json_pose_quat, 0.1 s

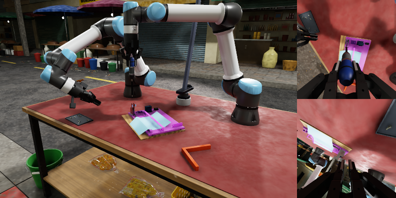R 574 -248 121, -65 45 -62, -21 -88 -42, 10. L 413 -123 328, 0 -1 -100, -92 38 0, 29. Camera 1262 601 482, -77 -56 -31, -58 81 0
{"right": {"position": [0.574, -0.248, 0.121], "rotation": [0.241, -0.899, 0.018, 0.365], "gripper": 0.010}, "left": {"position": [0.413, -0.123, 0.328], "rotation": [0.002, 0.557, -0.831, 0.002], "gripper": 0.029}}

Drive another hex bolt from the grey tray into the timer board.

{"right": {"position": [0.582, -0.275, 0.123], "rotation": [0.276, -0.913, -0.098, 0.285]}, "left": {"position": [0.375, -0.101, 0.299], "rotation": [0.003, 0.549, -0.836, 0.000], "gripper": 0.000}}
